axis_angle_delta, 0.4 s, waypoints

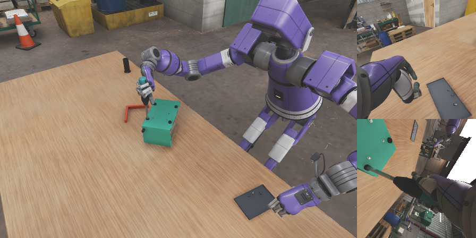R 664 -297 277, 93 8 -36, -12 99 -9, 0, tips 64 96 79, 21 33 80, 5 30 73, -11 24 54. L 510 333 135, -6 -34 -94, -98 19 0, 1, tips 17 -35 107, 18 -59 108, 7 -43 74, -10 -40 66. Base. Camera 1009 461 845, -46 -61 -65, -79 61 0

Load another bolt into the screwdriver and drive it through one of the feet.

right position: 0.1 0.1 -0.4; rotation: -0.19 -0.95 0.24 0.5; thumb: 0.0 -0.1 0.1; index: 0.1 0.0 -0.6; middle: 0.0 0.1 -0.6; ring: 0.0 0.3 -0.3
left position: 0.0 0.0 0.0; gripper: 0.2; thumb: 0.0 0.0 0.0; index: 0.0 0.0 0.0; middle: 0.0 0.0 0.0; ring: 0.0 0.0 0.0
